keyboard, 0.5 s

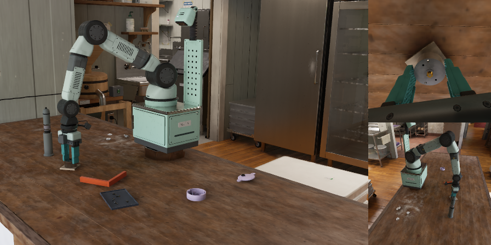R -475 558 1677, 0 100 0, 82 0 -58, 50. Camera 597, 0 23 97, 100 -1 0

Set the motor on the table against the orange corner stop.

> d42 r36 s32 e13 x10
